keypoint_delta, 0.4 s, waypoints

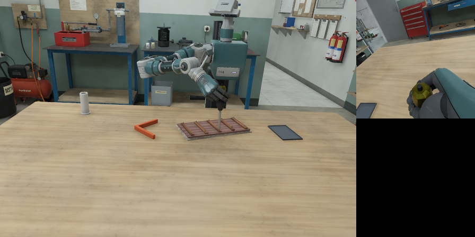R 225 353 1105, 79 62 2, 0 3 -100, 0, tips 15 40 122, 23 47 123, 6 50 123, -10 44 55, -22 42 51. Base. Camera 527, 2 38 92, 100 -4 0

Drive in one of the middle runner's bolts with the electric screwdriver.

R501505500501498502501499502t500530485i496488494m498485490r500499501l501499500 B500500500
